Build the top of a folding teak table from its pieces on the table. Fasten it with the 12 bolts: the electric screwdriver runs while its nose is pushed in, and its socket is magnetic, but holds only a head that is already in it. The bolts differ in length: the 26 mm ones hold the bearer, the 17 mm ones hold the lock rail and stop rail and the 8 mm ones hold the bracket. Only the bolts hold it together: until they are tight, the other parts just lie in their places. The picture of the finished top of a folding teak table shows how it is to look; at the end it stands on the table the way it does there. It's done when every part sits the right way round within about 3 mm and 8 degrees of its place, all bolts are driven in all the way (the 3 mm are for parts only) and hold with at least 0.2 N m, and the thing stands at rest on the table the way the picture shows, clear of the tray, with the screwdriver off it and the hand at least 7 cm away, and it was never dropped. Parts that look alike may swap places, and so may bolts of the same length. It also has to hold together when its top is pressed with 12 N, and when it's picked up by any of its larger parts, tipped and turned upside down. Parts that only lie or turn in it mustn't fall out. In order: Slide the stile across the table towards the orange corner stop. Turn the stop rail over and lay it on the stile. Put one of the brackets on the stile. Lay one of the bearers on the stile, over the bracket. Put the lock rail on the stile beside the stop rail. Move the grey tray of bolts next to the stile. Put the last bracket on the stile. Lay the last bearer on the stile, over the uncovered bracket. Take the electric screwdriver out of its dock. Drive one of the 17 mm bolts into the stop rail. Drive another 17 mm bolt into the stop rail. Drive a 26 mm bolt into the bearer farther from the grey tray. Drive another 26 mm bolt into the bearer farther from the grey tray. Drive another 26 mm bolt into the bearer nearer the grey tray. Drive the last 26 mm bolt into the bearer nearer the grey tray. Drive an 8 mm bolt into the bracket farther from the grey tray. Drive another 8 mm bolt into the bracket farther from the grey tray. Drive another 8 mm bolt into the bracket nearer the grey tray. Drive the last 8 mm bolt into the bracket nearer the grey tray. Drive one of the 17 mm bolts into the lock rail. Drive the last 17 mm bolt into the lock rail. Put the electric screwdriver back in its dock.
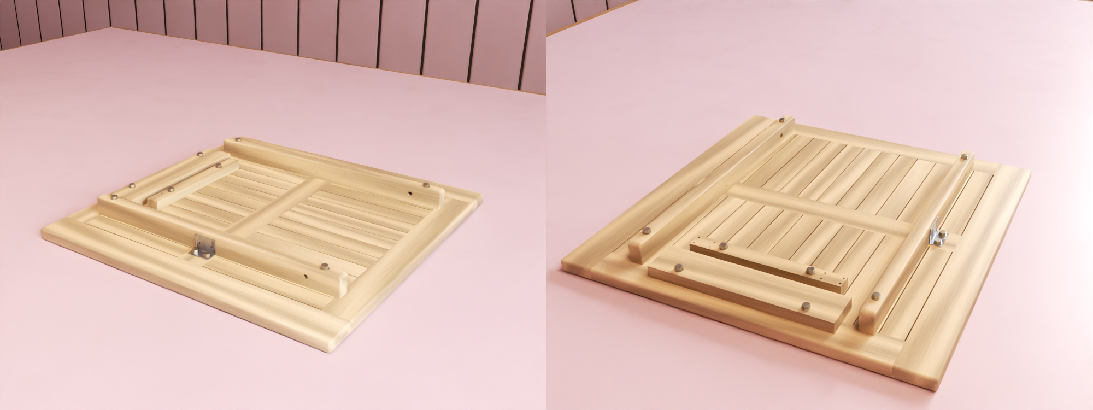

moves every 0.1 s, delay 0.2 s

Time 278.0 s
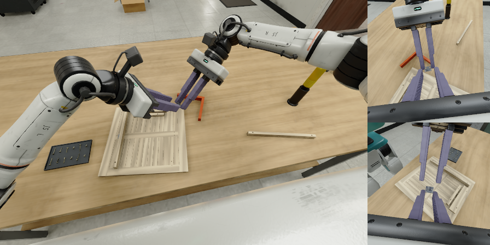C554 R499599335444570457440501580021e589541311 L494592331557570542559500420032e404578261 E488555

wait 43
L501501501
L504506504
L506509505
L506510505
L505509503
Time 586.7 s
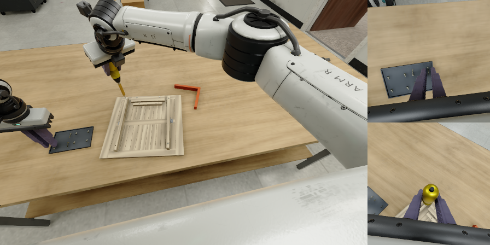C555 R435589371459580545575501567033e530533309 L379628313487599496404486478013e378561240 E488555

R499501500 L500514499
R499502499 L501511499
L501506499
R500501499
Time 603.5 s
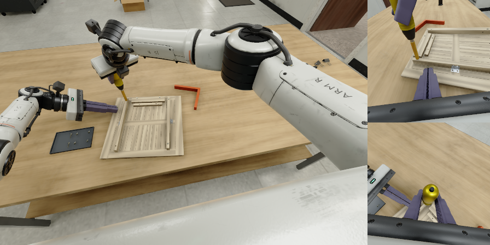C554 R435598371459579545574501567033e530538309 L428630358577556531537500407002e408566274 E488555

hold
hold
hold
R501507500
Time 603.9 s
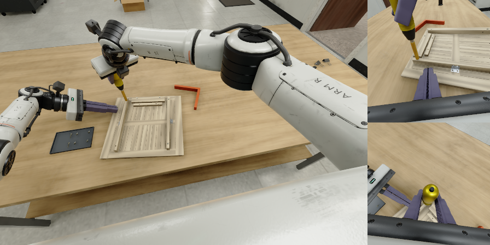C554 R435599371459579545574501567033e530538309 L428630358577556531537500407002e408566274 E488555

hold
hold
hold
hold
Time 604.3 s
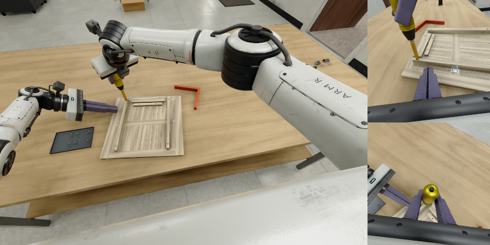C554 R435599371459579545574501567033e530538309 L428630358577556531537500407002e408566274 E488555

Re497495499
Le501502500
hold
hold
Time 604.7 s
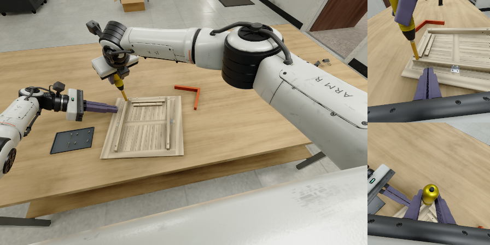C554 R435599371459579545574501567033e530537309 L428631358577556531537500407002e409565274 E488555

hold
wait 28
R501505500
R501501500 L500504500
R501495500
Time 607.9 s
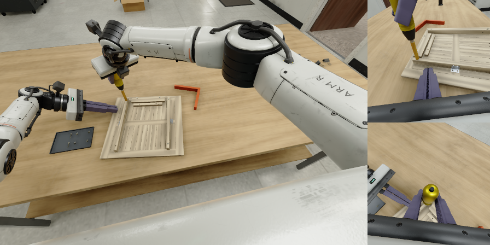C554 R435599371459579545574501567033e530536309 L428630358577556531537500407002e408566274 E488555

R502488500
R502475500 L500503500
R501462499 L500501500
R499458498 L500495500500500500500
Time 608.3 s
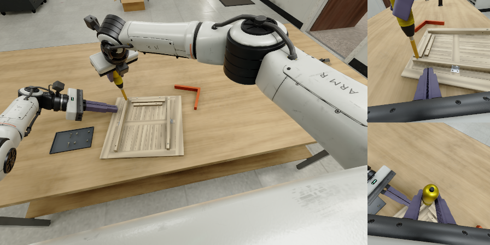C555 R435595370459580545575501567033e531535309 L428630358577556530537500407002e409566274 E488555

R500459495500501500500 L502484497501499499500
R503464489500503500500 L506476491502499497500
R508476479500508500500 L513478480504499492500e480530459
R511487470499511500500 L520481474505498488500
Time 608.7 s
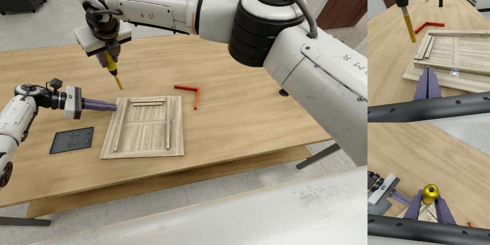C555 R436578368460580545575501566033e531526309 L429626357577556531538500407002e406571268 E488555

R514493463499514499500 L525483467506498486500
R515494457499516499500 L528483461507498484500
R517495454500517499500 L530482458508497482500
R518497454500517500500 L530481459508497482500
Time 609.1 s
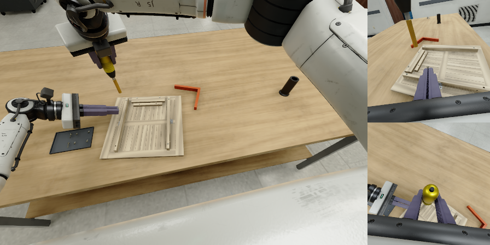C555 R441572355469580551586500551033e536517309 L438618345584540538541501409002e399584249 E488555

R518497454500517500500 L527483463507498484500
R517497454500517500500 L521486469506499486500
R513499464500513500500 L513491481504499491500
R509502478500509500500 L506496492502500496500
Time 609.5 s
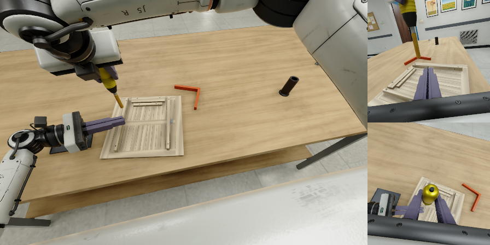C555 R448570335483580558596501528033e535510307 L450610328588516544545501411002e400596225 E488555

R505503490
R501502497
hold
hold
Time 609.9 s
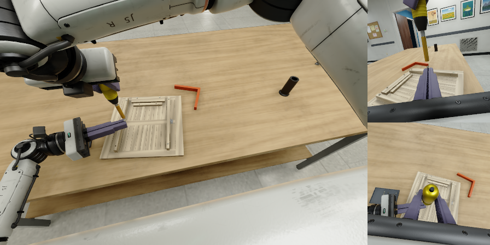C555 R452571326489580559598501517033e532508305 L453609325589509545545500411002e403598219 E488555

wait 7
L500500500500500499500
hold
hold
hold
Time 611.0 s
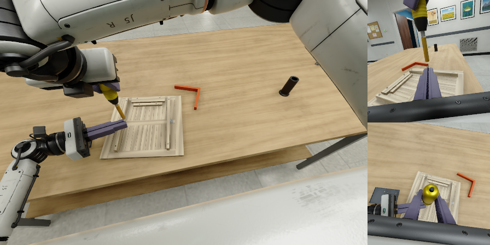C555 R451571327489580559598501517033e532508305 L453609325589509545545500411002e403599219 E488555

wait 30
R500500499
R499503500
R499508500
R500508500
R500505499
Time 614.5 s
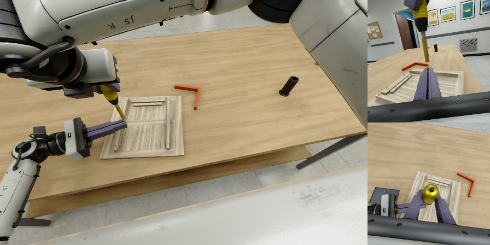C555 R451572327489580559598501517033e531508305 L453609325589508545545500411002e403599220 E488555

R499502500 L500499499
R497501500
R499501499
R501501497
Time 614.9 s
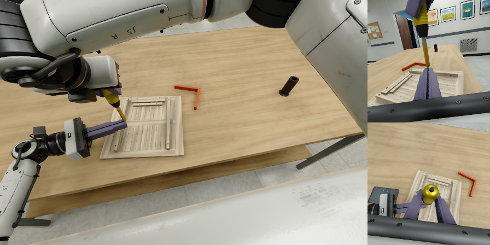C555 R451575327489580559598501517033e531509305 L453609325589508545545500411002e403599219 E488555

R502500499
R502500501
R500501502
R499501501
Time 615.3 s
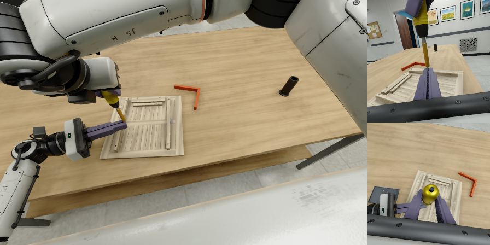C555 R451575326489580559598501518033e531509305 L453609324589509545545500411002e403599219 E488555

R499501500
R500501499
hold
hold
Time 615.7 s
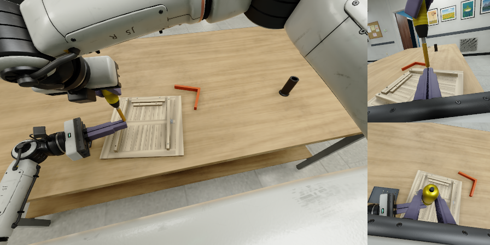C555 R451575327489580559598501517033e531510305 L453609325589509545545500411002e403598219 E488555

R500501500500491500500
R498501500500480500500
R498501501500474500500
R498501500500472500500 L500500500
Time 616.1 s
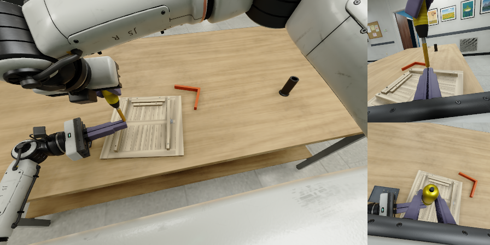C554 R451575326486580559597501523033e533509306 L453609325589509545545500411002e403599219 E488555

R498500499500472500500 L500500500
R500499500500505500500
hold
hold
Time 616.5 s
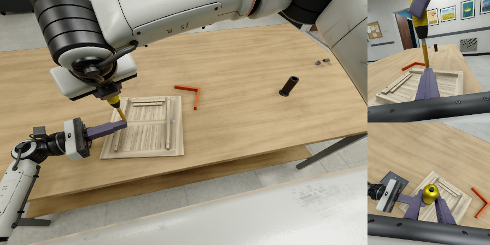C555 R450575326464580548580500560033e547511311 L453609325589509545545500411000e403599219 E488555

hold
hold
hold
hold
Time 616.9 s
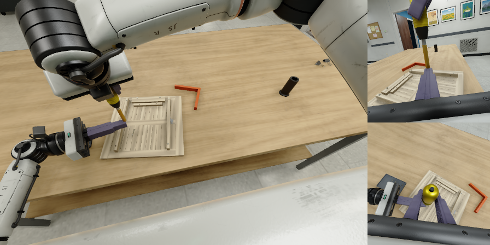C554 R450575326472580553588500547033e542510310 L453608325589508545545500411000e403599220 E488555

hold
hold
hold
hold
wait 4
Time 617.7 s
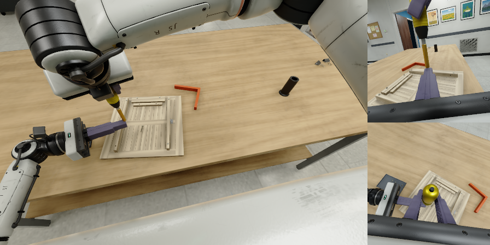C555 R450575326471580553588501547033e542510310 L453609325589508545545500411000e403599219 E488555

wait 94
R506499501500501500500 L497500498499500501500
R516499503500502500500 L493500496498500502500
R530498506500504500500 L492502496493499504524
R543499507500505500500 L497505499485498508500
R550500507500506500500 L502509503480497511500
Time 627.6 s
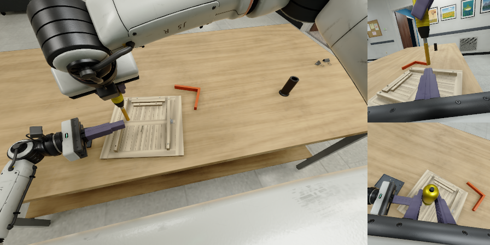C555 R455575327472580553589501545033e544510310 L451609324589511545545498411000e402598219 E488555

R552501507500507500500 L505510506477496512500
R551501508500507499500 L506511506476494513500
R551502510500507499500 L507511506477493514500
R551502510500507500500 L507510505478492515500
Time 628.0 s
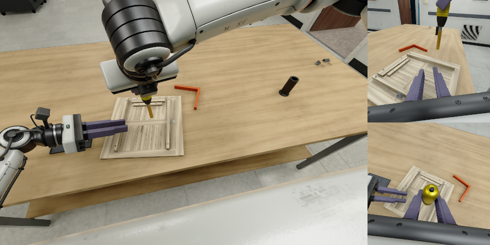C555 R476575331477580556593501537033e561509312 L452613325582539541551479417024e393591221 E488555

R552501510500507500500 L506510505478490515500e499489532
R552500510500506499500 L505510505478489515500
R551498510500506499500 L506509505479488515500
R542498508500506500500 L505508505481487516500
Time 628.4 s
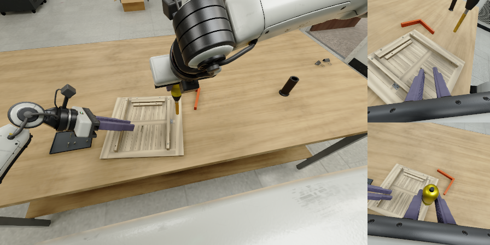C555 R499576335482579558596501527033e581510310 L454618327565568532567467434024e389584233 E488555

R528499504500504500500 L505508504482486517500
R514499502 L504507504482486517500
R505499501 L505507504483485518500
R501499500500501500500 L505507503485485518500
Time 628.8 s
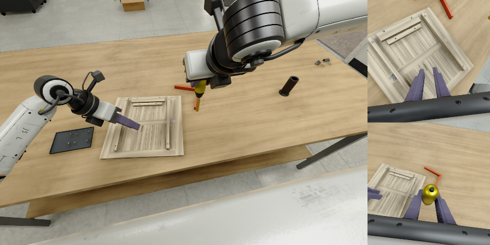C555 R514576338486580559598501521033e598512304 L456621329541589520586470458024e395580250 E488555

L505506503487485519500
L504505503489486517500
L503503502492489514500
L501502501495493509500
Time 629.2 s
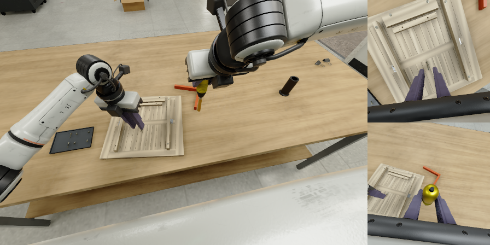C555 R515576338487580559598501520033e599512304 L458624330512599504598489484024e408575267 E488555

L500501501
hold
hold
hold
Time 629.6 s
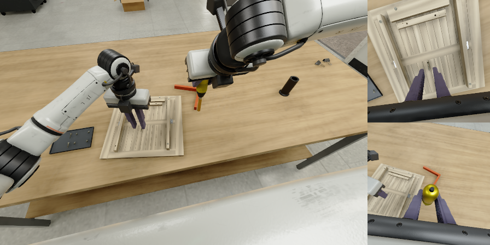C555 R515576338487580559598501520033e598512304 L459625331500600498600499493024e416572274 E488555

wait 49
L500500500500500500492
L500505500
L500512501500501500500
L501515501500501500494
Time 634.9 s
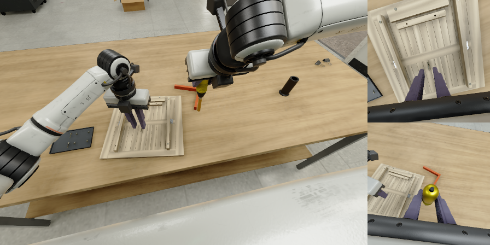C555 R515576338487580559598501520033e598512304 L459625331501600499600499493024e415572273 E488555

L502514501
L501510500
L500507499
hold
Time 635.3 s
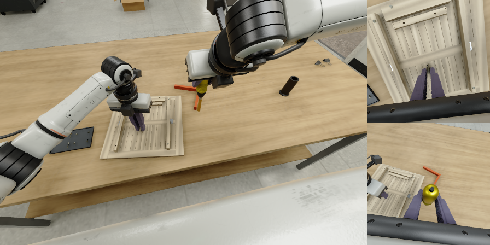C555 R515576338487580559598501520033e598512304 L459631331501600499600499492011e416574273 E488555

hold
L500501499500500500496
hold
hold
hold
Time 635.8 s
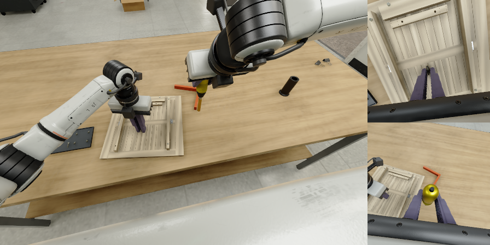C555 R515576338487580559598501520033e598512304 L459632331501600499600499492011e416574272 E488555

hold
L500501500500500500497
hold
hold
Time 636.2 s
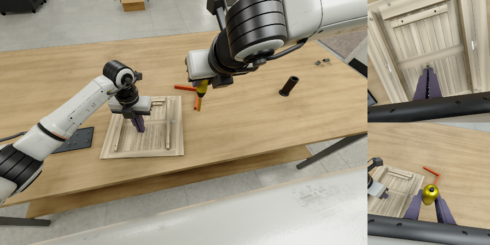C554 R515576338487580559598501520033e598512304 L459632331501600499600499492002e416574272 E488555

hold
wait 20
R496499498 L500497500
R487498494500498500500e487493504 L501488500
R475496490500497500500 L501476501500501500500e496487506
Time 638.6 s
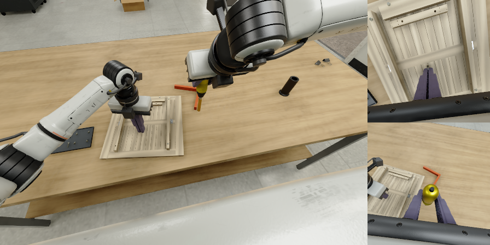C554 R515576338487580559598501520033e598512304 L459632331501600499600499492002e416574272 E488555

R462494486500496500500 L499467501501501499500
R454494483500495500500 L498468499504503495500
R451494480500495500500 L499479494509507490500
R450494478500494500500 L500489490514510486500
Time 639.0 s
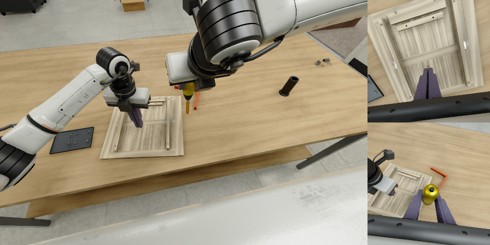C555 R502574333484580558597501525033e588509307 L459621331502600501600498491002e414570274 E488555

R450495478500494501500 L500495489517511484500
R451496479500495501500 L499497489519512483500
R452495478501495501500 L499498489520512484500
R452494478501494500500 L498497488521512485500
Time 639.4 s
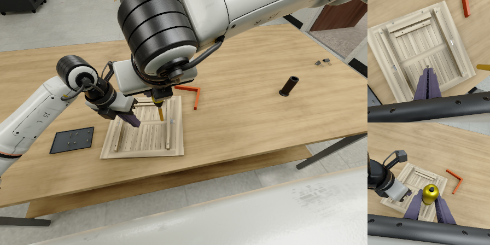C554 R483572325480580557595501532033e567506311 L459617328520596518596484477002e400574262 E488555

R453494479500494500500 L499496487522511486500
R459496482500495501500 L499495488523510486500
R472499488 L499494488524509487500
R484501493500498501500 L499493488524508488500
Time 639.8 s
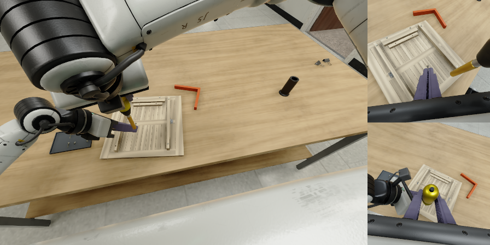C555 R460570315476580555592500540033e546505309 L459615322549576543583475451002e386578236 E488555

R494501497 L499494488522507490500
R499500499 L497494489520506491500
L497495490519505491500e502501468
L497495491520503492500e520523464
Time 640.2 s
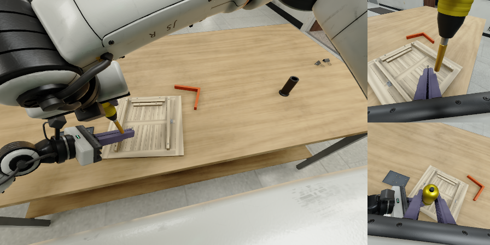C555 R453571312474580554591501542033e539505307 L458613317565549558573481434002e379575214 E488555

L498495490520503492500e538541460
L496496489519502493500
L496496490518501493500
L499497494512501496500
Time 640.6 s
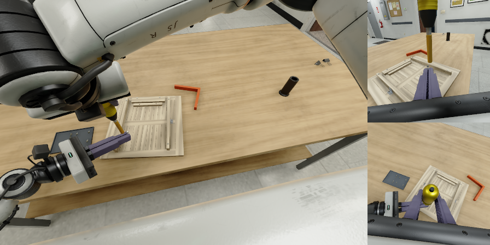C554 R454571312474580554591501542033e539506307 L456611313573523565568493427002e387582198 E488555

L501499498505501498500
hold
hold
R500499499
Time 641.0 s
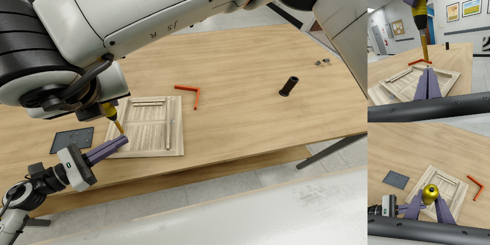C555 R454571312474580554591501542033e539506307 L456610310574509566567499425002e399592191 E488555

hold
hold
hold
hold
R500499500
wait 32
R500501500
R501505500
R502508499
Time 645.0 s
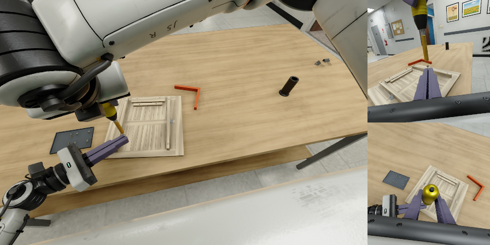C555 R454571312474580554591501542032e539505307 L456609311574509566567499425002e399592191 E488555

R502506499
R501503499 L500499499
R499501499
R498501499
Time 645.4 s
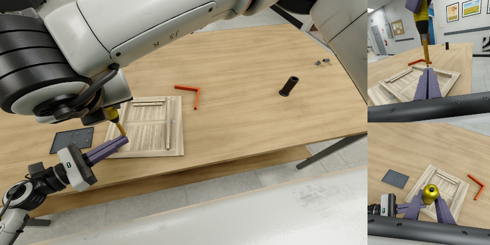C555 R454574312474580554591501542032e539507307 L456609311574509566567499425002e399592191 E488555

R500500499
R502500500
R502499502
R500500503
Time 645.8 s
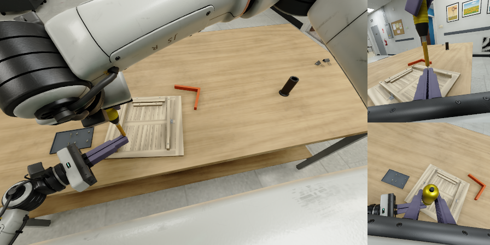C555 R454574312474580555591501542032e539507307 L456609310574509566566499425002e399592191 E488555

R498500502 L500500500501500500500
R498500500
R499500498 L500499500
R500500497
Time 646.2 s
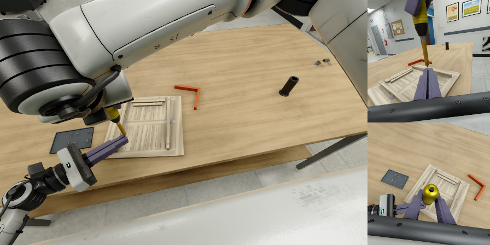C555 R454575313474580554591501542032e539507307 L456609310574509566567500425002e399592191 E488555

R501500498
R500500500500497500500
R499500501500486500500
R499500500500477500500
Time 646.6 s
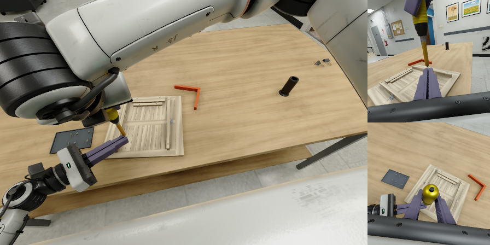C555 R454575312474579555591501542032e538507307 L456609310574509566566500425002e399592191 E488555

R499500499501473500500
R498499499501472500500
R498499499501473500500
R499499498501473500500
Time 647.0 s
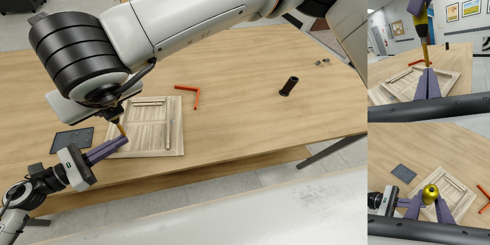C555 R453575311459580544574501567032e549509311 L456609310574509566567500425001e399592191 E488555

R499498498501473500500
R499499498500472500500
R498499498501472500500
R499499499501479500500
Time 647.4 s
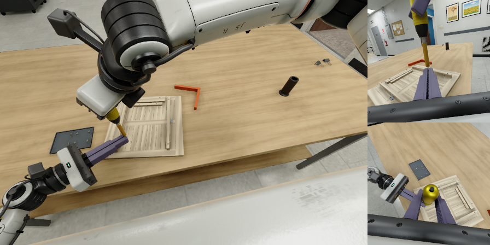C555 R453575311444580524541502591032e563514314 L456609310574509566567500425001e399592191 E488555

R500498501501500500500e500494499
R501498502501520501500
R501498502502527500500
R501498503501524500500
